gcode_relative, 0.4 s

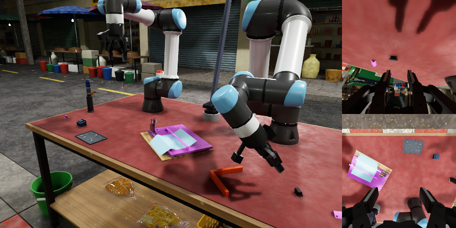R 500 -254 390, 0 0 -100, 0 -100 0, 85. L 533 480 103, -38 50 -78, -72 -68 -9, 38. Camera 1262 600 482, -77 -55 -31, -58 81 0

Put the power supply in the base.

T2 G91 G1 X-6.3 Y35.1 Z-43.7 A0.9 B7.3 C-5.3 S37.8
